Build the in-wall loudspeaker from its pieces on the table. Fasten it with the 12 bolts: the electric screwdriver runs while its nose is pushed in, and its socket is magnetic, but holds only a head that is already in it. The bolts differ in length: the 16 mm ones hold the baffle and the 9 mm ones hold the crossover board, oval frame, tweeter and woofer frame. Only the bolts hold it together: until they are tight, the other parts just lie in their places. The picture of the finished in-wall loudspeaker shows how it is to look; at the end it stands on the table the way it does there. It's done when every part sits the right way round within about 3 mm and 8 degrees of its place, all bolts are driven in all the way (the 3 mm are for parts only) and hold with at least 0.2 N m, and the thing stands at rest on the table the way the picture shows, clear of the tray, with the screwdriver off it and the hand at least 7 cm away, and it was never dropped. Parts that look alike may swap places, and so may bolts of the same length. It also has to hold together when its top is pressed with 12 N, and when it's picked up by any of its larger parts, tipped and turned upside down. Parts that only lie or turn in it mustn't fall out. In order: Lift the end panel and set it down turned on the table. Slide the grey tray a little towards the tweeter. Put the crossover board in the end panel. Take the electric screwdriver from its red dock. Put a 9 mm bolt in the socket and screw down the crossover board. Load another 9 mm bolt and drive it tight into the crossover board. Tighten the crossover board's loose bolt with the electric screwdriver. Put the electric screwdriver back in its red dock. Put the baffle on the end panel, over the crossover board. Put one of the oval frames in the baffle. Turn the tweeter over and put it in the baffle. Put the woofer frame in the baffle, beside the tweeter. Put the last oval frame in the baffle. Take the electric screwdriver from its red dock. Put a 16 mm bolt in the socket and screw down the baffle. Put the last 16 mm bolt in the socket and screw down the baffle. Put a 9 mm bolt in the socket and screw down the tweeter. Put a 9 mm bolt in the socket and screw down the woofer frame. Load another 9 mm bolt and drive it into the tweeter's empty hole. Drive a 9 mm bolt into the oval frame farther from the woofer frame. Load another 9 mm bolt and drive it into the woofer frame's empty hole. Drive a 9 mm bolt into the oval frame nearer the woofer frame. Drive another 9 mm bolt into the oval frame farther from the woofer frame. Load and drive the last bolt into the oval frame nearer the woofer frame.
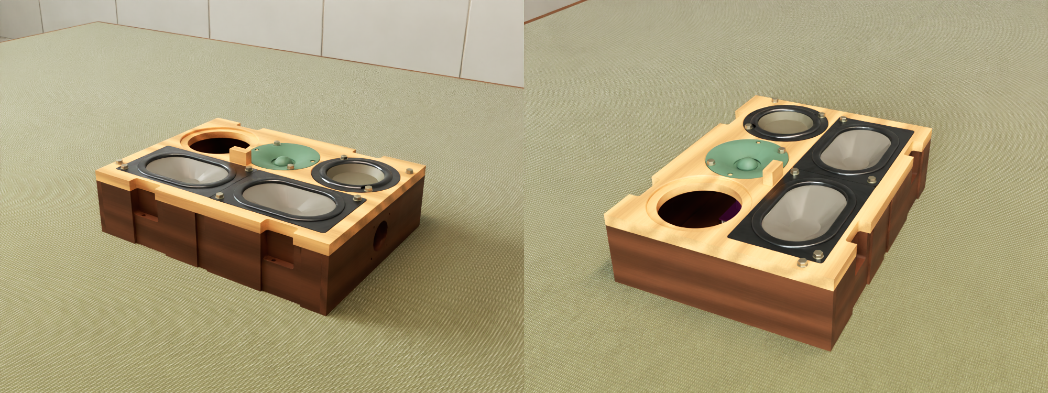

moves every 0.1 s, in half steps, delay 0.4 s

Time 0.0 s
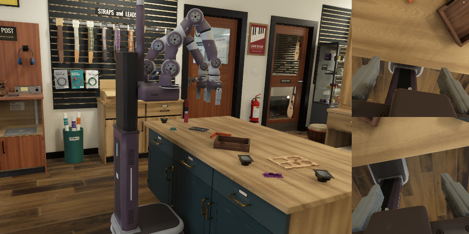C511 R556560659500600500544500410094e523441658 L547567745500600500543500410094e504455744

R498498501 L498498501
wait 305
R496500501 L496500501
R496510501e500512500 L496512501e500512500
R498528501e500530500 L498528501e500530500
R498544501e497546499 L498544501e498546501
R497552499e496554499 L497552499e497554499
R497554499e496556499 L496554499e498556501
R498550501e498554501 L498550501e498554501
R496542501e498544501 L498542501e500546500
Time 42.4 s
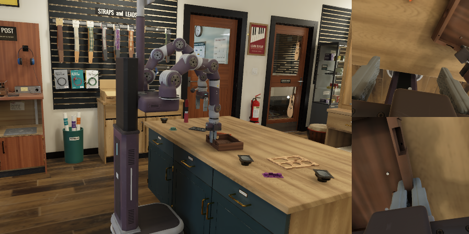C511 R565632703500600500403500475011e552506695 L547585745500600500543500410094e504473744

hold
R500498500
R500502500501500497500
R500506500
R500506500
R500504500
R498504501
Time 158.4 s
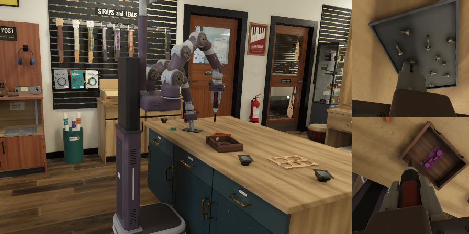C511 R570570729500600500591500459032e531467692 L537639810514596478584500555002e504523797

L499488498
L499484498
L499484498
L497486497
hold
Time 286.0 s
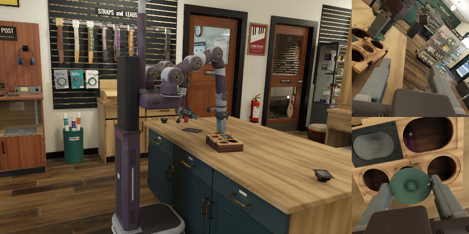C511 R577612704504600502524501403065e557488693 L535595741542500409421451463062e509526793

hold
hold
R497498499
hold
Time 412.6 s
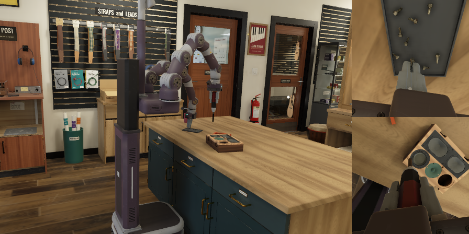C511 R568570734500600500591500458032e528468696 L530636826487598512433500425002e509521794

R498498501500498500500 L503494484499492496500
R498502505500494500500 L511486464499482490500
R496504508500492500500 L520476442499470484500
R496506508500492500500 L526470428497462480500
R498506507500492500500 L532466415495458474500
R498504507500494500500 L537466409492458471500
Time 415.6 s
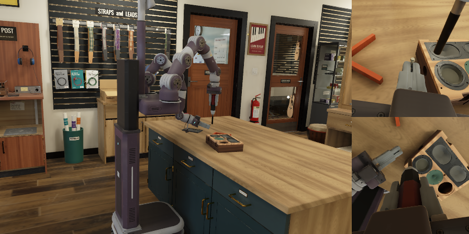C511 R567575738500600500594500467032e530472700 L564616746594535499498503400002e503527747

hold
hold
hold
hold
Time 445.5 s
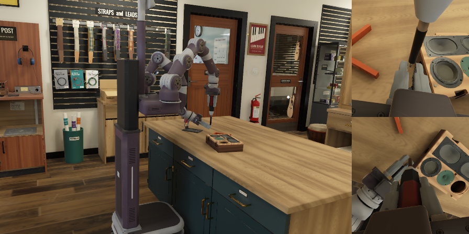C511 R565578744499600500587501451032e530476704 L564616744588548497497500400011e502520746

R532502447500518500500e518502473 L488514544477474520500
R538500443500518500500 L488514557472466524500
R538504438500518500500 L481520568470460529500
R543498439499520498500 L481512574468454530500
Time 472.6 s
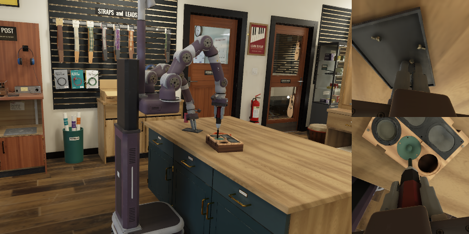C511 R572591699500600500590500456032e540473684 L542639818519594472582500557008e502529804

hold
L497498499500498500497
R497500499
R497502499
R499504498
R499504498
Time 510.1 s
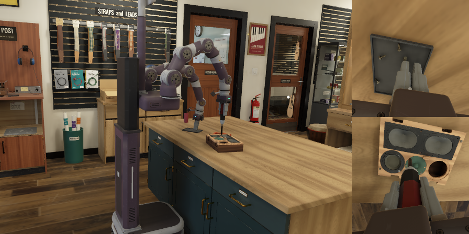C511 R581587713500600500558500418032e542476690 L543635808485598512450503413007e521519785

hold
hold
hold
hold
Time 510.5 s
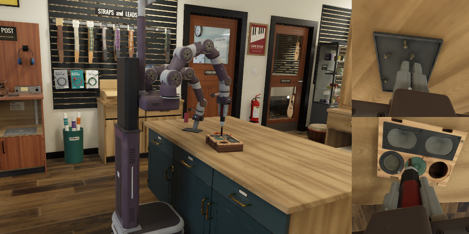C511 R581589712500600500557500418032e542477691 L542636812479597514443499418007e521522785

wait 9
R497496497 L497500499
R492498496 L497504499
R492500494 L497508499503500501500
L498510501
R497498499 L497510499
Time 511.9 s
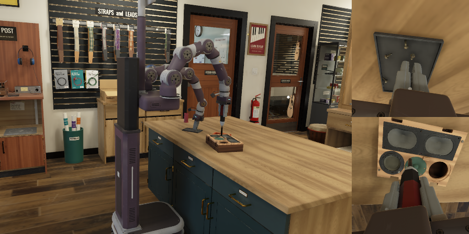C511 R581589712500600500557500418032e542477691 L542636812479597514443500418007e521522785

R498500501 L499506498
R497502499 L499504498
R497502499
R499500498
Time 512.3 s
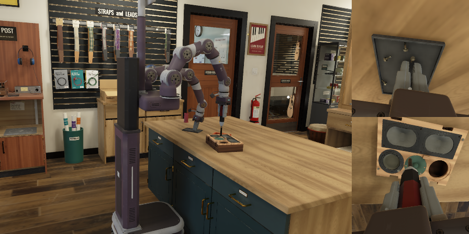C511 R580590712500600500557500418032e542477690 L542638812478596515443500418007e521524785

hold
hold
R497496499
hold
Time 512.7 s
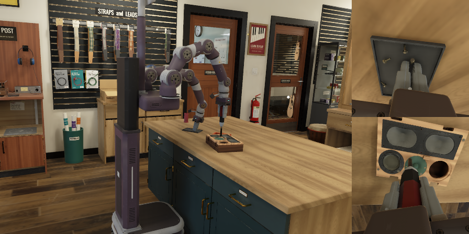C511 R580591712500600500557500418032e542478691 L542639812478596515443500418007e521525785

L498500501499500498497
R497498499
R497502499
R497504499
R498504501
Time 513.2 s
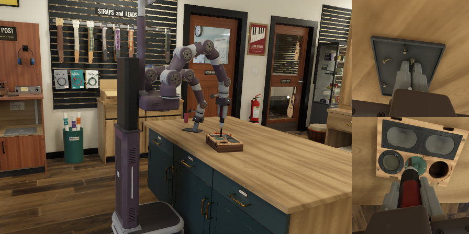C511 R580591712500600500557500418032e542478691 L542639812478596515443500418007e521525785

R497506499
R497508499
hold
hold
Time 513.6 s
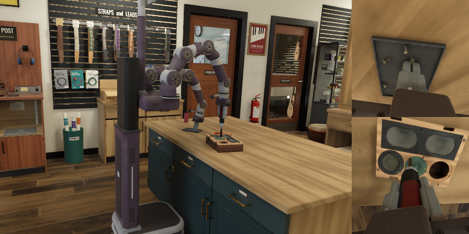C511 R580592712500600500557500418032e543478691 L542639812479597515443500418002e521525785

R497504499
hold
R497506499
hold
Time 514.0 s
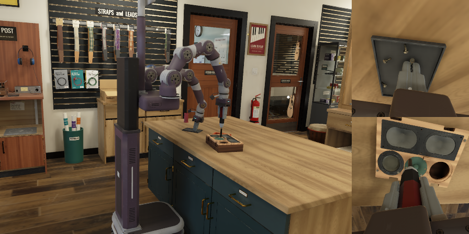C511 R580592712500600500557500418032e543479691 L542639812479597515443500418002e521525785

hold
hold
L497498499
L497494499
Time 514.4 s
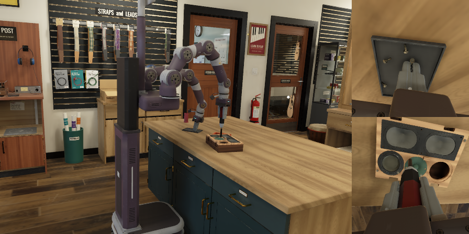C511 R580592712500600500557500418032e543479691 L542639812479597515443500418002e521525785

R497506499 L499490498
L500486500
L499484498
L499484498
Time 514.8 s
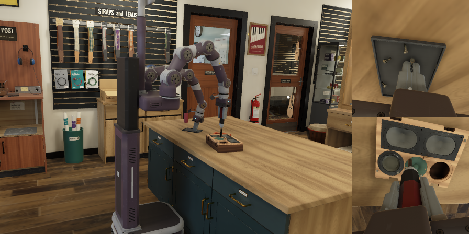C511 R580593712500600500557500418032e543479691 L542639812479597515443500418002e521525785

hold
hold
hold
R499506496
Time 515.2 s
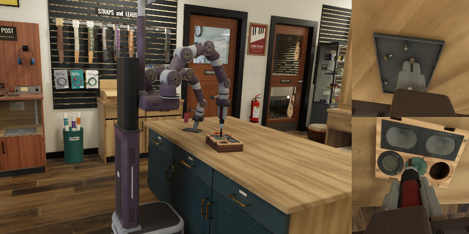C511 R580593712500600499557500418032e543479691 L542637812479597515443500418002e521523785

hold
hold
hold
hold
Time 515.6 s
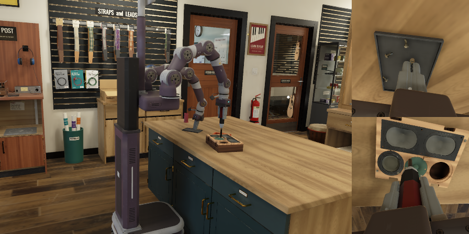C511 R580593712500600499557500418032e543479691 L542636812479597515443500418002e521522785

R497506499
hold
hold
hold
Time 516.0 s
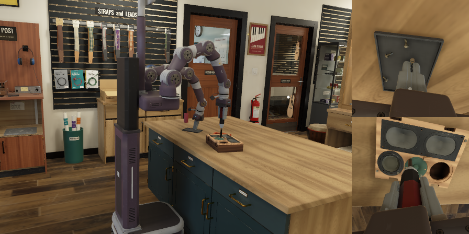C511 R580593712500600500557500418032e544480691 L542636812479597515443500418002e521522785

hold
hold
hold
hold
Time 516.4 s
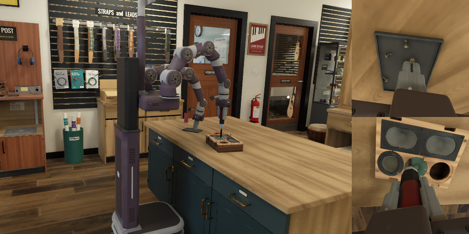C511 R580593712500600500557500418032e544480691 L542636812479597515443500418002e521522785

hold
hold
hold
hold
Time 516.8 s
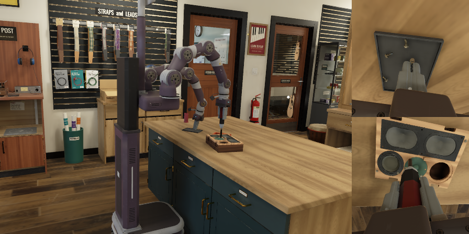C511 R580593712500600500558500418032e544480691 L542636812479597515443500418002e521522785

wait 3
R497502499 L501496496
R497488499 L506488479499490490500
R497470499 L512478460499478477500
R496454501500496500500 L517470439495466468500
R492442509500490500500 L519466426493460460500
R484444527500480500500 L525464413493460454500
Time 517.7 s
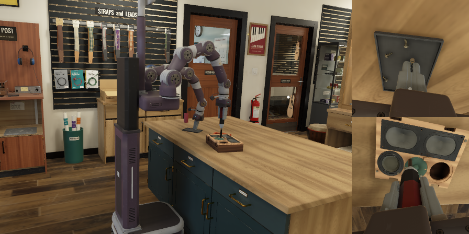C511 R580593712500600500557500418032e544480691 L542636812479597515443500418002e521522785

R478452541500472500500 L529466406494466451500
R478466541500472500500 L527474417497478454500e477474446
R483478536502476499500e486494513 L519482432502486461500
R483484529502478499500 L512486437504492467500e493496454
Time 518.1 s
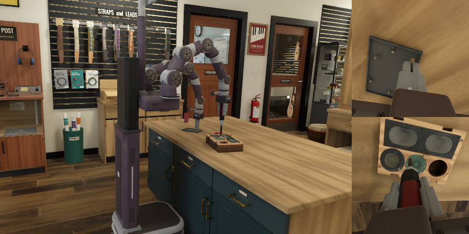C511 R579585713500600500560500420032e540475690 L546631800497600510463508408002e520511781

R484482533502478499500e493490517 L521482438502494463500
R478486539500472500500 L527484417498494452500
R476478546500468500500 L534474402493494441500
R473482545500468500500 L531474394485498437500
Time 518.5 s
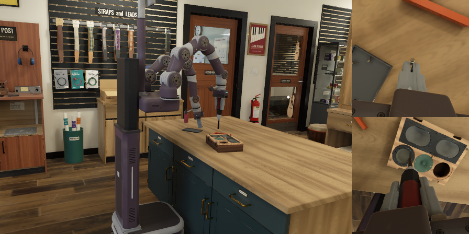C511 R576579720500600499573500431032e535472692 L551626786524597509482514403002e517504771

R476480542500472500500 L530470397481500439500
R480484534500476500500 L524474409480502448500
R486490526502482499500 L520480428481502458500
R491500516502488499500 L514484447483504470500
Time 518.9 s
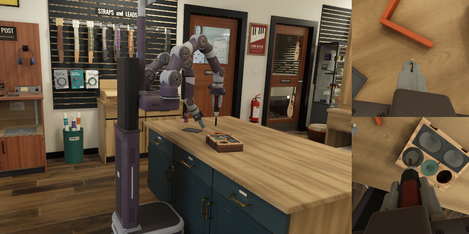C511 R571575729500600499586500448032e532471696 L557622768555583511493517402002e517505760

R494506508 L509488463487504479500
hold
hold
L499498498499500498500
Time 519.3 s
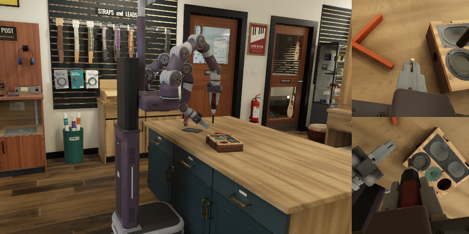C511 R568573736500600500593500464032e530470699 L562617749581558502498506400002e518514748

R497498499
hold
L498498501
hold
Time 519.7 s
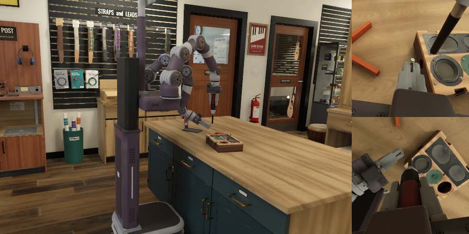C511 R567574738500600500594500467032e530471700 L563616744586551497497500400002e517518746

hold
hold
hold
hold
hold
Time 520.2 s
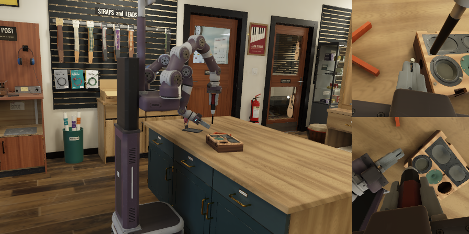C511 R567574738500600500594500467032e530471700 L564616744586550497497500400002e517518746

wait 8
R496496501500502500500
R494496508501514502500
R494498519499528503500
R494500525499536503500
R495502527501540502500
R493504522501534502500
R494502513501524502500
R496502506
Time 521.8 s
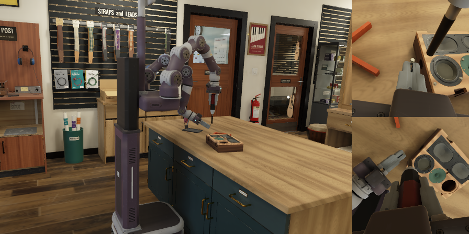C511 R567574739499600499590501457032e530472701 L564616744586550497497500400002e517518746

R498502501 L497496499
R497500499500500500500
hold
hold
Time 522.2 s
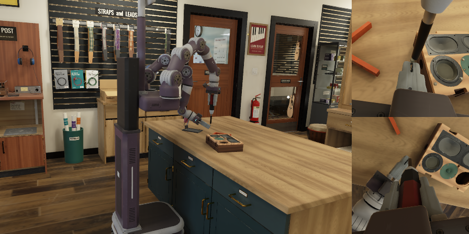C511 R566576744498600500578502437032e531474704 L564616744586550497497500400002e517518746

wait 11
R497498499
R496500499
R496502499
R497502499
hold
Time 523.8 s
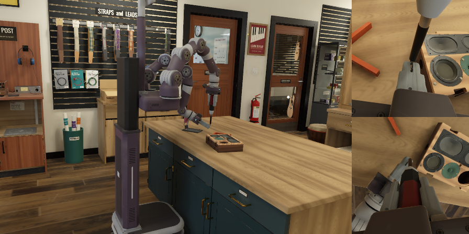C511 R566576744497600500577502436032e531475705 L563616744586550497497500400002e517518746

hold
hold
R498498501
hold
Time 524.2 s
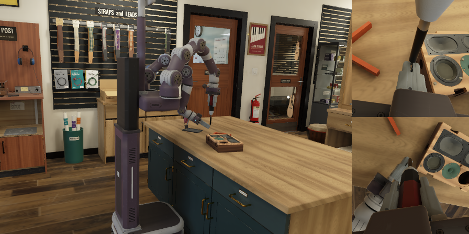C511 R566577744498600500577502436032e531475705 L563616744586550497497500400002e517518746

hold
hold
hold
hold
